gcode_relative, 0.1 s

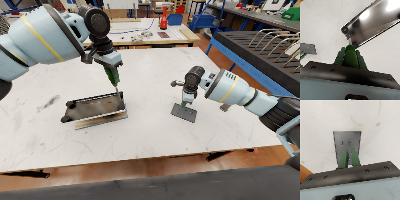R 552 -234 60, 0 0 -100, 96 -29 0, 12. L 577 130 256, 0 0 -100, 60 80 0, 31. Base. Camera 195 -6 537, 65 -5 -76, -8 -100 0

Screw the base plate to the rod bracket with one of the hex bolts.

T2 G91 G1 X0.1 Y0.5 Z-1.4 A0.0 B0.0 C0.0 S1.0
